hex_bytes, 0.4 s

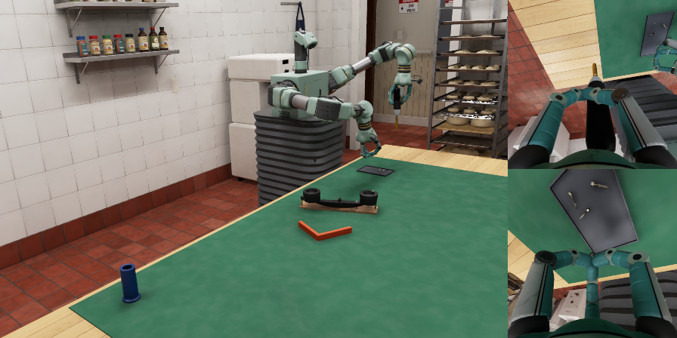R 521 608 2062, 20 97 16, -96 16 24, 0, tips 0 -9 131, 7 4 131, -7 4 130. L 714 389 2228, -4 100 -2, -34 -3 -94, 28, tips 0 -8 138, -5 -16 143, -42 3 143. Base. Camera 671, -1 30 95, 100 5 0

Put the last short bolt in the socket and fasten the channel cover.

85C78D6D6A6A66C231FFF80080080080080080080080080078AB2075E77578578EE81800800800800800800800800800800800800
